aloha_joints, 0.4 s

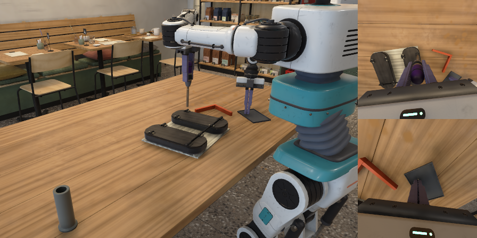R joints 67 35 -87 85 85 -76 -84, 454 -144 17, -15 17 -97, -74 -68 -1, 2. L joints 89 23 -84 71 87 -95 -108, 561 139 205, 1 0 -100, 41 -91 0, 32. Torso joints 373. Base. Camera -483 880 565, 76 -51 -40, -55 -83 0
[1.560, 0.405, -1.463, 1.240, 1.515, -1.661, -1.892, 0.25, 1.176, 0.616, -1.525, 1.491, 1.489, -1.332, -1.467, 0.01, 0.373, 0.000, 0.000, 0.000]

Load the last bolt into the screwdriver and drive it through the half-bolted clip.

[1.561, 0.406, -1.462, 1.241, 1.516, -1.662, -1.891, 0.00, 1.224, 0.618, -1.514, 1.549, 1.488, -1.391, -1.444, 0.00, 0.373, 0.000, 0.000, 0.000]
